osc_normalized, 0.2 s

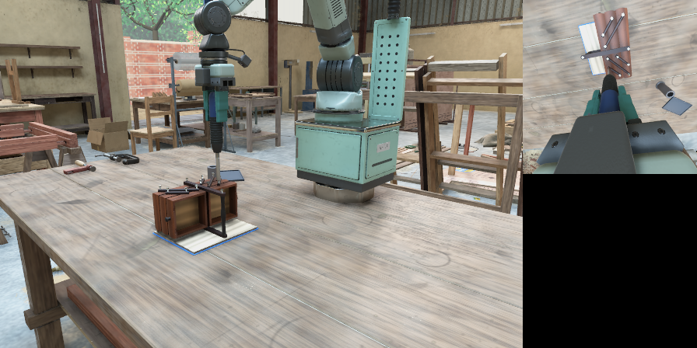R 448 -81 285, 0 0 -100, 2 -100 0, 31. Camera 1030 668 389, -68 -69 -26, -71 70 -1

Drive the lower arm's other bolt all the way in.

[0.007, -0.002, 0.000, 0.000, 0.000, 0.000, 0.99]
